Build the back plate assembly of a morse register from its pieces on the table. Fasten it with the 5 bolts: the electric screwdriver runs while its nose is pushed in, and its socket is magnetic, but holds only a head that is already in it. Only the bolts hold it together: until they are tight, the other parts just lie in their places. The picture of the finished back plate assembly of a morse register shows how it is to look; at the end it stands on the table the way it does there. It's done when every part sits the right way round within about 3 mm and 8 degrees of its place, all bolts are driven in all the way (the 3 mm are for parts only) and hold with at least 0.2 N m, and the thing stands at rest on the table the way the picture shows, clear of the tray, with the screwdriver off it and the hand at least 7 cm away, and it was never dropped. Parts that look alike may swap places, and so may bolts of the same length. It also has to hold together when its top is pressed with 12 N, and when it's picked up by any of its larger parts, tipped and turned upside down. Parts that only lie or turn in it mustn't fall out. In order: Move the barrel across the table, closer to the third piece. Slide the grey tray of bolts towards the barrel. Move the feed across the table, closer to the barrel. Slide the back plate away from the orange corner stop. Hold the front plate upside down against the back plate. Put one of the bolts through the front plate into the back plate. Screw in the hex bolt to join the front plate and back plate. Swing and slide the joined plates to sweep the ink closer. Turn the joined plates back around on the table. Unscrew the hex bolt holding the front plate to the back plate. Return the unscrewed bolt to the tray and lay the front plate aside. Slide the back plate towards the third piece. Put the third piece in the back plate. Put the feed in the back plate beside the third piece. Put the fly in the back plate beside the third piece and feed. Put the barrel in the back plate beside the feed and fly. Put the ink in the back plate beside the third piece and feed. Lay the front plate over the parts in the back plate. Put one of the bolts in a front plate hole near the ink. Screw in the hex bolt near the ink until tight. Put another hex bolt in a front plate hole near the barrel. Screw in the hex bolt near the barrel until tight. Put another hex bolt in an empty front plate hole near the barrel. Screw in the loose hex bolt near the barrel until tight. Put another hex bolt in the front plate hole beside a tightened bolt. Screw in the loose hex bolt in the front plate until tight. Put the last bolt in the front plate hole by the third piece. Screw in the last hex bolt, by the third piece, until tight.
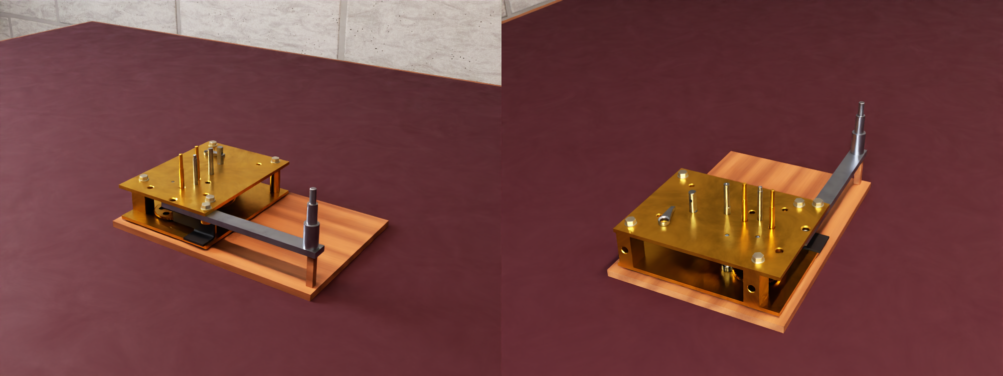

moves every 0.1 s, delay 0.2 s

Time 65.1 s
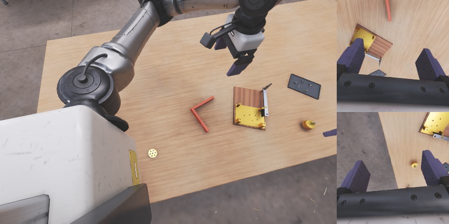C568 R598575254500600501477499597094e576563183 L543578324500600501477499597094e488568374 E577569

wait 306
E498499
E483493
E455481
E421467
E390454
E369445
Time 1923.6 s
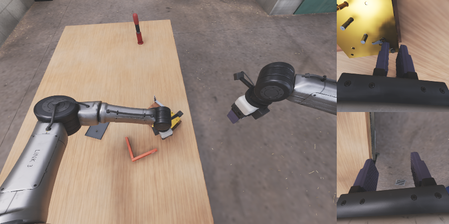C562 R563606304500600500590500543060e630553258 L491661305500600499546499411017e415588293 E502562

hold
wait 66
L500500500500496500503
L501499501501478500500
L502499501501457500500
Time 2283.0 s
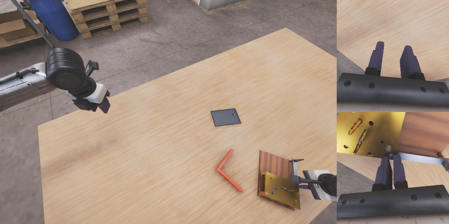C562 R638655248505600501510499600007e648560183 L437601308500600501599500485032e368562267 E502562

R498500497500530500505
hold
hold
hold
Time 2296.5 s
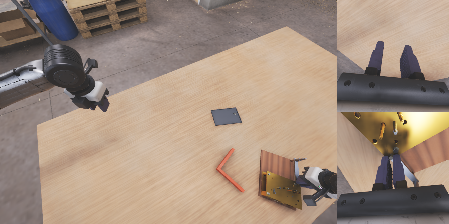C562 R636654250503600504437499578006e648558185 L437599308500600501599500485032e368562267 E502562

R501501492500557500500
R499501492500557500500e499503495
R497501493499557500500
R497501494499548500506
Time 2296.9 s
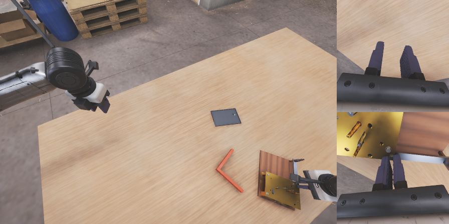C562 R637654248505600501514499599006e648559184 L437600308500600501599500485032e368562267 E502562

R498501496500526500500
R499500498500508500500
R500500499
hold
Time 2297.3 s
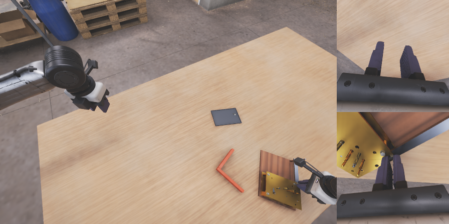C562 R636654245504600498571499570006e647559182 L437599308500600501599500485032e368562267 E502562

hold
R501500502500491500500
R502500504500470500500
R503500506500452500500
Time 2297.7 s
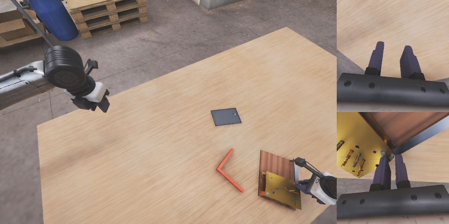C562 R637654245504600497572499570012e647558182 L437599308500600501599500485032e368562267 E502562

R503500507500444500500e501501502
R502500508500443500500
R500500508500443500500
R498500507500444500500
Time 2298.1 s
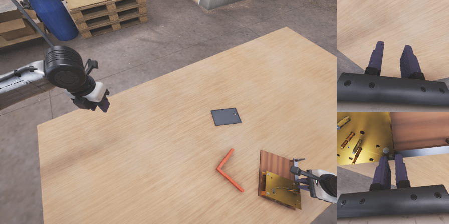C562 R637654247505600500519499598012e648559183 L437600308500600501599500485032e368562267 E502562

R496499506500444500500
R496499505500452500497e500501501
R498500502500473500505
hold
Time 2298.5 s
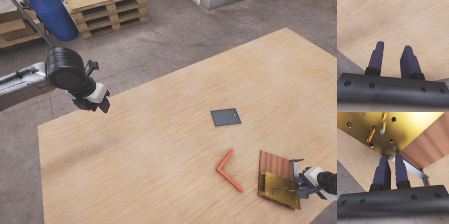C562 R636654250503600503440499580012e648559185 L437601308500600501599500485032e368562267 E502562

hold
R500500500500500500505
R500500500500500500505
hold
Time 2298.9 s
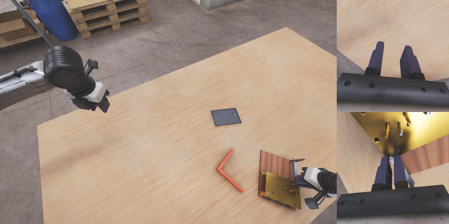C562 R636654251503600504423499564008e648558185 L437600308500600501599500485032e368562267 E502562

hold
R501500499500509500500
R503500497500530500500
R504500495500548500500
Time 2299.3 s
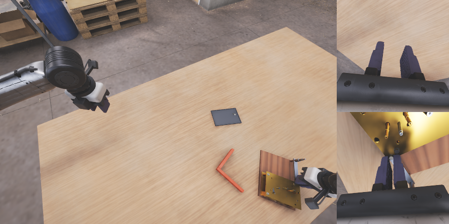C562 R636654251502600504423499564007e648558185 L437600308500600501599500485032e368562267 E502562

R504501494500555500500
R502501493500557500500e499503495
R501501492500557500500
R499500492500557500500
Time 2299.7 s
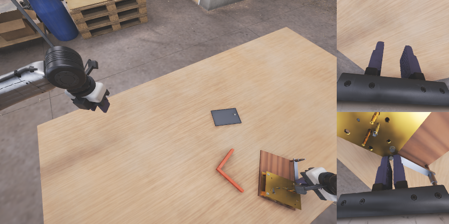C562 R637654249504600502472499596007e648558185 L437600308500600501599500485032e368562267 E502562

R497500493500556500500
R496500495500548500515
R497500497500527500505
R499500499
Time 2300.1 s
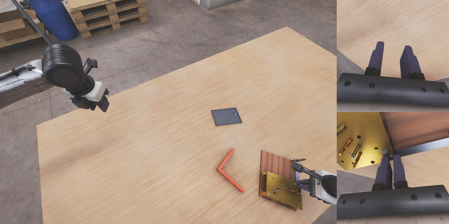C562 R637653246504600499553499585007e648557183 L437599308500600501599500485032e368561267 E502562

hold
hold
hold
hold
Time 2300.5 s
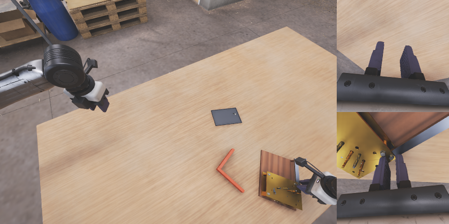C562 R636653245504600498572499570012e647557183 L437599308500600501599500485032e368561267 E502562

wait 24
R501500501500488500500
R503500504500465500500
R503500506500449500500
R503500507500444500500
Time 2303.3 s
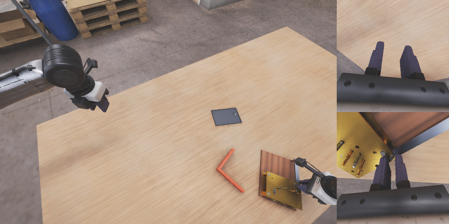C562 R637653246504600498567499574012e647557183 L437599308500600501599500485032e368561267 E502562

R501500507500444500500e501501503
R499500507500444500500
R498500508500443499500
R497501507500443499500
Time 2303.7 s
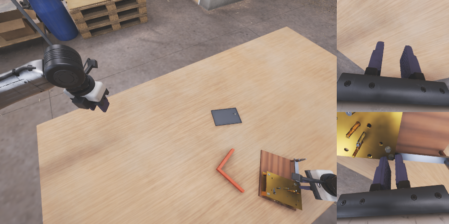C562 R637653248504600501494499600012e648557184 L437599308500600501599500485032e368562267 E502562

R497500505500456500497
R498500502500478500497
R500500500500494500497
R500500500500500500497
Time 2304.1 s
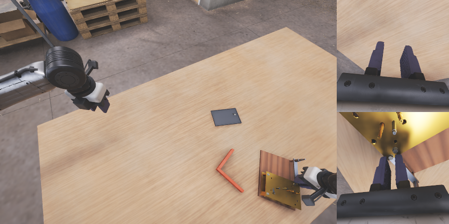C562 R636654251503600504426499568012e648558186 L437600308500600501599500485032e368562267 E502562

R500500500500501500497
R500500500
hold
hold
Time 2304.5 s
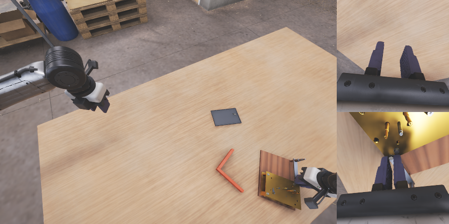C562 R636654251503600504423499564007e648557186 L437600308500600501599500485032e368562267 E502562

R501500499500511500500e499503497
R503500497500532500500
R503500495500547500500
R503500494500552500500
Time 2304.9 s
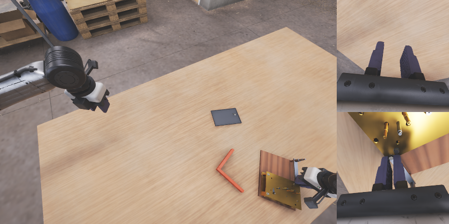C562 R636653251503600504427499568007e648557186 L437599308500600501599500485032e368561267 E502562

R502500493500552500500
R501500493500552500500e499502495
R499500493500551500500
R497500493500551500500
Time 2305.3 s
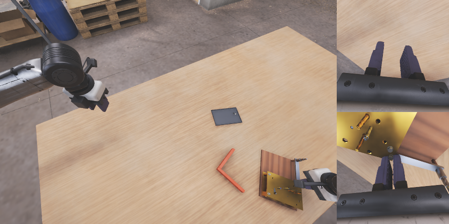C562 R637652249505600501491499600006e648556185 L437598308500600501599500485032e368561267 E502562

R497500495500540500506
R498500498500520500500
hold
hold
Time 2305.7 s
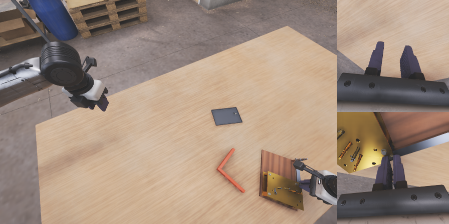C562 R637651246504600498557499582006e647555183 L437597308500600501599500485032e368561267 E502562

R500500500
hold
hold
hold
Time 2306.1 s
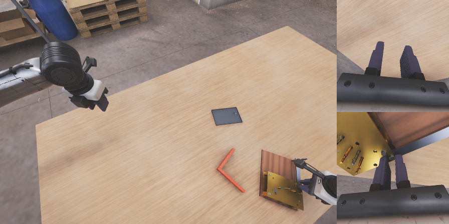C562 R637651246504600498561499579012e647555183 L437597308500600501599500485032e368561267 E502562

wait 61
R501500501500493500500
R502500503500474500500
R503500505500458500500
R502500506500452500500
R501500507500451500500
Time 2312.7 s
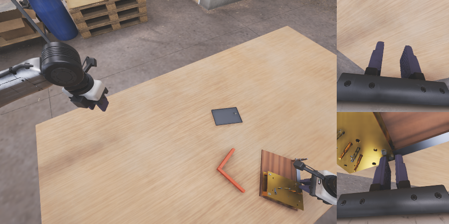C562 R637652246504600499547499588012e647555184 L437597308500600501599500485032e368561267 E502562

R500500507500451500500
R498500506500451500500e500502501
R497500505500451500500
R497500504500458500488
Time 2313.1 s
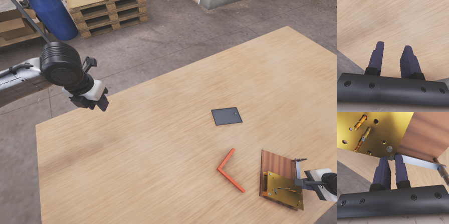C562 R637652249504600502477499597012e648555186 L437597308500600501599500485032e368561267 E502562

R498499502500477500500
R499500501500493500500
hold
hold
